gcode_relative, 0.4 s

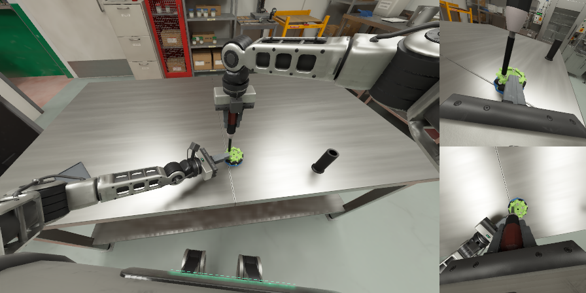R 493 0 191, 2 0 -100, 20 -98 0, 30. L 463 12 45, 56 -80 -21, -82 -58 0, 0. Base. Head 5 50. Camera 116 7 518, 64 6 -77, 9 -100 0

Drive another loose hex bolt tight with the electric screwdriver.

T1 G91 G1 X0.0 Y-0.4 Z-0.4 A0.0 B0.0 C0.0 S19.6
T2 G91 G1 X0.0 Y0.0 Z0.0 A0.0 B0.0 C0.0 S0.3
